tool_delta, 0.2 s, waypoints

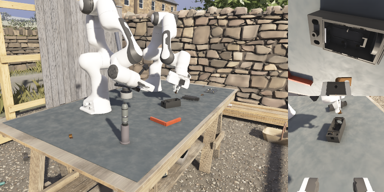R 13 278 1260, 58 39 72, 70 20 -68, 40. L 231 368 1501, -24 93 -29, 78 36 51, 0. Camera 490, 0 27 96, 100 -2 0

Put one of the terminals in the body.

R469494458500498503500 L508508528481500508501
